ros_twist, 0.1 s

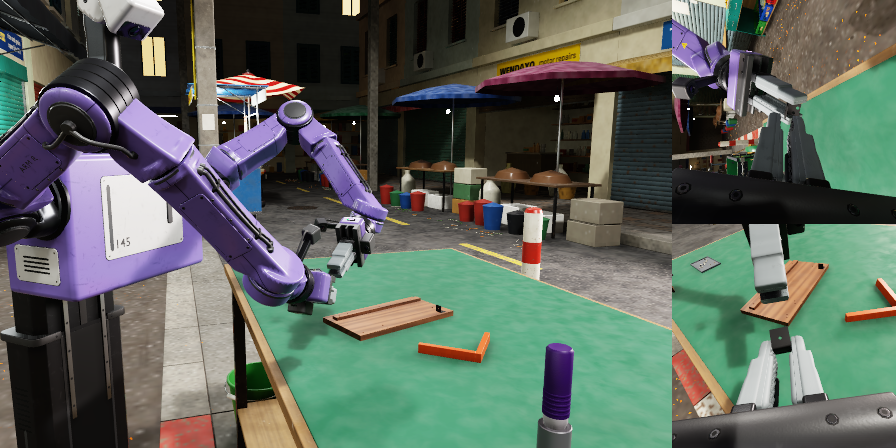R 454 106 926, -3 92 -40, 100 4 2, 17. L 451 168 963, 3 -92 -38, -2 38 -92, 10. Base. Camera 854 -733 1203, -40 90 -15, 91 41 0

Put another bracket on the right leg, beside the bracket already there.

right_twist: {linear: {x: 0.003, y: 0.004, z: -0.001}, angular: {x: 0.04, y: 0.02, z: -0.07}}
right_gripper: {position: 0.000}
left_twist: {linear: {x: 0.000, y: 0.000, z: 0.000}, angular: {x: 0.00, y: 0.00, z: 0.00}}
left_gripper: {position: 0.010}
cmd_vel: {linear: {x: 0.000, y: 0.000}, angular: {z: 0.00}}
